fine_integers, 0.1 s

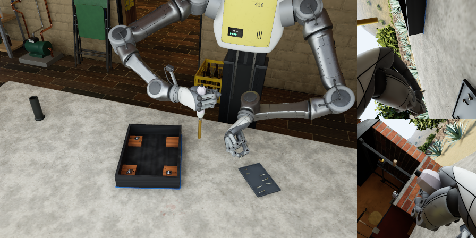R 559 -15 316, -47 88 5, 88 47 4, 0, tips 23 65 114, 22 44 69, 6 44 69, -11 40 64. L 598 90 87, 72 49 -48, -58 81 -4, 0, tips 19 -45 122, 20 -57 123, 7 -48 71, -11 -45 62. Base. Camera 1455 127 863, -77 -25 -59, -32 95 0
55881,-1503,31598,-7981,-13793,-8863,0,2284,6550,11410,2202,4442,6926,579,4352,6918,-1086,3987,6408,59806,8966,8750,-6606,19830,3392,0,1872,-4491,12223,1961,-5668,12287,733,-4801,7065,-1090,-4528,6207,0,0,0

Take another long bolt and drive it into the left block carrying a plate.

55774,3514,32589,-7443,-14070,-8210,0,2378,6904,11198,2233,5063,6245,569,4766,6431,-1164,4690,5721,59185,4980,8095,-4056,18866,2271,57,1871,-4788,12026,2061,-5318,12168,722,-4805,7013,-1088,-4576,6243,2,5,1
